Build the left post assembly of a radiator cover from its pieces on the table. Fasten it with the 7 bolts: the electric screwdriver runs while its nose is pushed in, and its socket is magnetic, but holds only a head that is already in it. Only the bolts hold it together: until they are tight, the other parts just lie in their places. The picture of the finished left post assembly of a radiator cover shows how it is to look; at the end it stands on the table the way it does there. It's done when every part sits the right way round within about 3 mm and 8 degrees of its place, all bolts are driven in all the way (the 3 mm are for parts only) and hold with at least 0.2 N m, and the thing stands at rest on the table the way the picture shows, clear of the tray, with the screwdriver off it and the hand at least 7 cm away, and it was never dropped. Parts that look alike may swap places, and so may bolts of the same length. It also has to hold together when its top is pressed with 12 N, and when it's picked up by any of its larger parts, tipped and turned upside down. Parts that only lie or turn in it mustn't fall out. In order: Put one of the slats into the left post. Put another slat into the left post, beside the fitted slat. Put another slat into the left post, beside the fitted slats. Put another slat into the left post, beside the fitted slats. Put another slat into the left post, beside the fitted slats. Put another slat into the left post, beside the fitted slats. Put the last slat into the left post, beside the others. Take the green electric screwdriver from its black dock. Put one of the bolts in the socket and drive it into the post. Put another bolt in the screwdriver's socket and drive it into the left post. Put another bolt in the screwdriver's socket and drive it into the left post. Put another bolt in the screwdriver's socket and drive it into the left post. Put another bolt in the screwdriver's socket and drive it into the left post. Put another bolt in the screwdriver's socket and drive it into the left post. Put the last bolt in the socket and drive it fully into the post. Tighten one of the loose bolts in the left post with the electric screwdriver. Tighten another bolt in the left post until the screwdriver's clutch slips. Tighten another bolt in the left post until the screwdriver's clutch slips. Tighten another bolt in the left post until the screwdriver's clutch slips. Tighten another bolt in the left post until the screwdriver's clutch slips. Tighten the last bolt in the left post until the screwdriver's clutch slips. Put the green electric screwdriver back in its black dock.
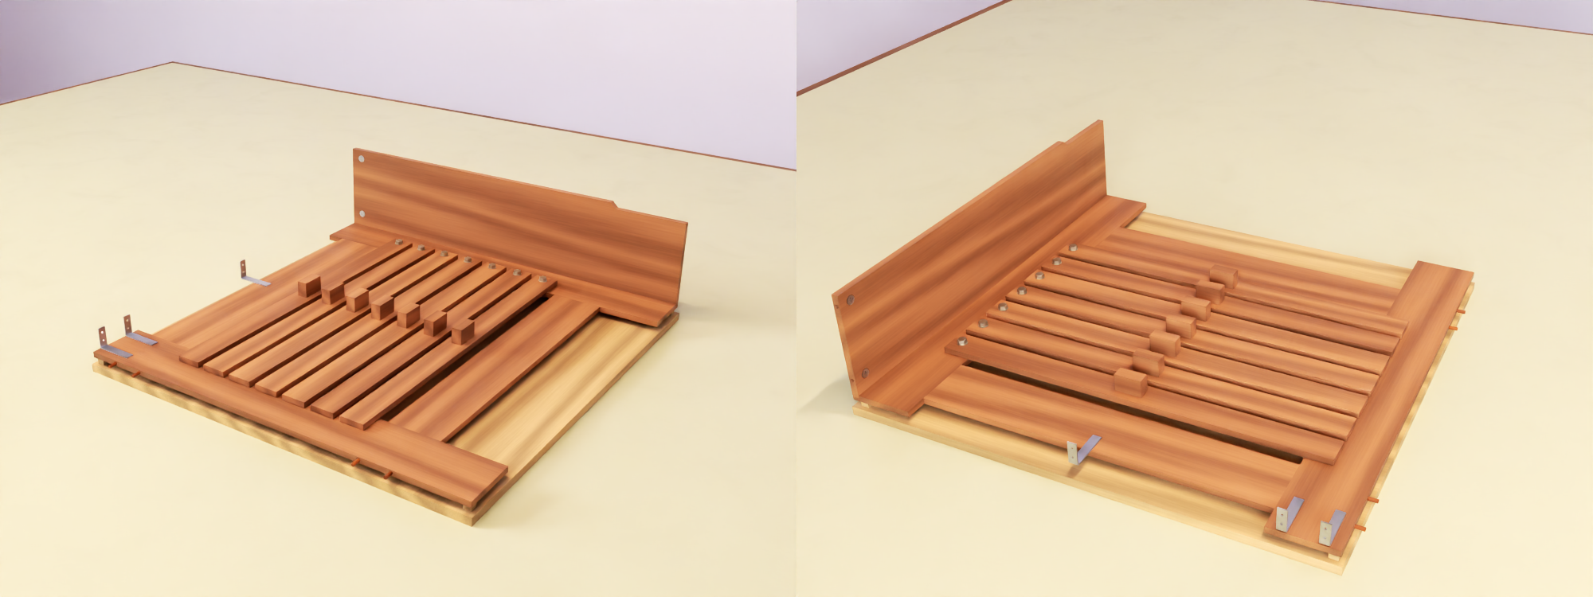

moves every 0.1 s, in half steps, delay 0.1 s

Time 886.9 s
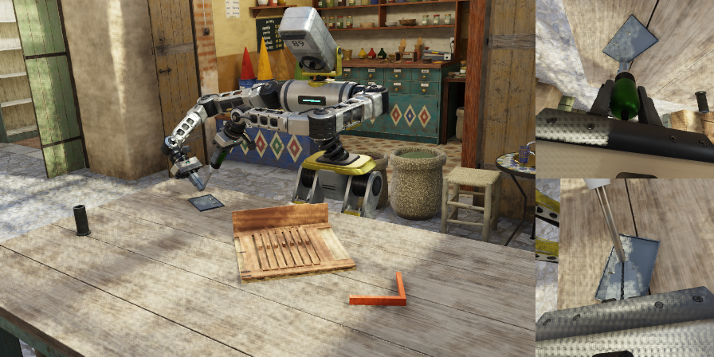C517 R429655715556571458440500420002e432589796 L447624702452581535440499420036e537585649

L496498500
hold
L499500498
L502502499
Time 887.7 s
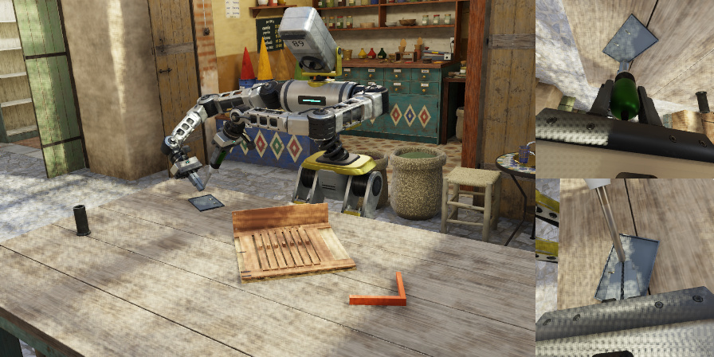C517 R429655715556571458440500420002e432589796 L446624702452581535440500420036e536585649

R502498499 L496508505
L496508505
L493508504
hold
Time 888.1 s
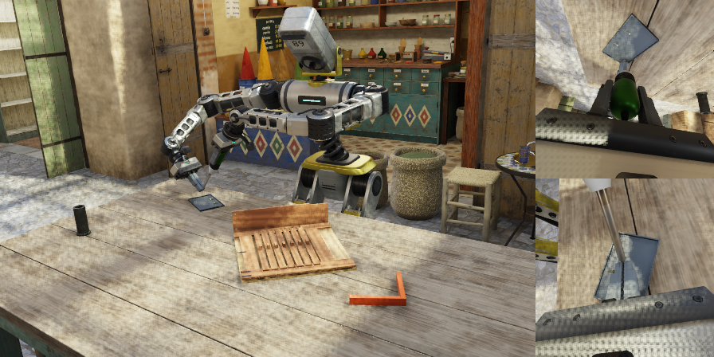C517 R429656715556571458440500420001e432589796 L446625703453581535440500420036e535586650

hold
L498504504
hold
L498502501
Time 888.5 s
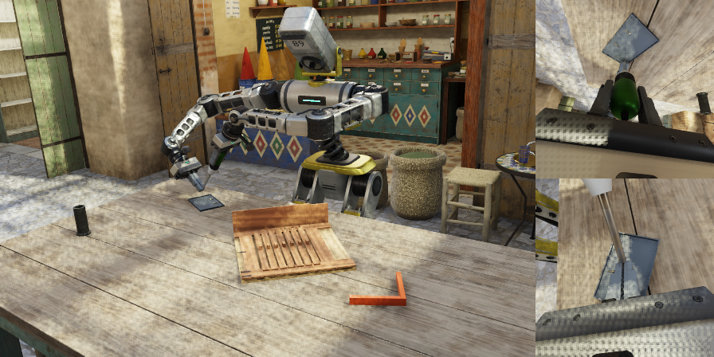C517 R429656715556571458440500420002e432589796 L445625703453581535440500420036e535586650

L502498499
L503496498
L504496500
hold
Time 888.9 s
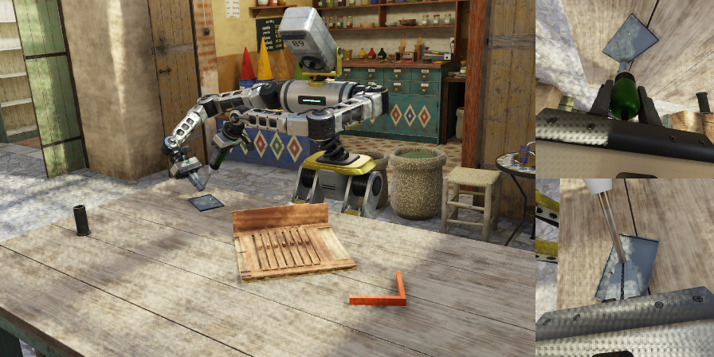C517 R429655715557571457440500420002e432589796 L446625702453581535440500420036e536585649

L502498499
hold
hold
hold
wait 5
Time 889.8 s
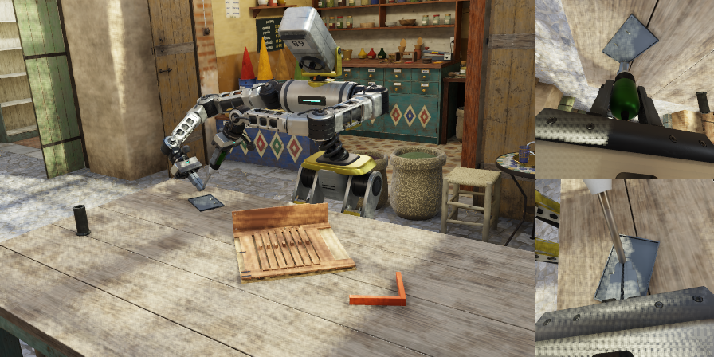C517 R429655715557570457440500420002e432589796 L446625702452581535440499420036e536586649

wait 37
R500500500500500500514
hold
hold
hold
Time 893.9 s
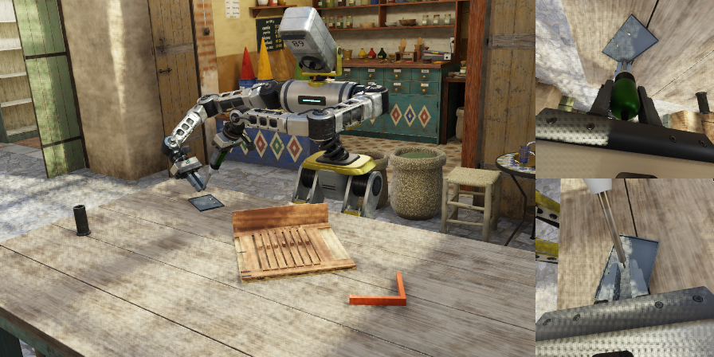C517 R429655715557570457440500420016e432589796 L446625702453581535440499420036e536585649

hold
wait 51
L503492498
L515474493
L521456489
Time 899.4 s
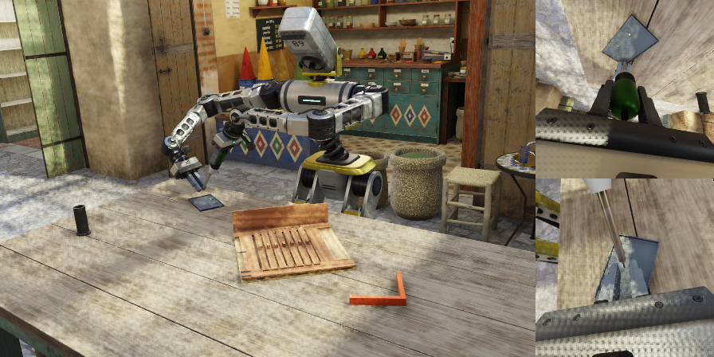C517 R429655715557570457440500420016e432589796 L446624702453581535440499420036e536585649

L520448487
L516442487
L510428489e506460494
R504496495e499496498 L512426482499500498500
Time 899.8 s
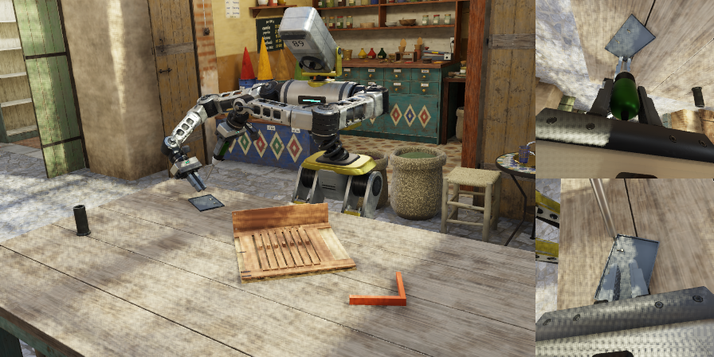C517 R429655715557570457440500420016e432589796 L451614699453581535440499420036e539580646

R511484481 L528444455493500493500e517458486
R522474460501500502503 L545468430489500486500
R535470432 L553480416487500484500
R546478416500500500492 L558496413488500482500
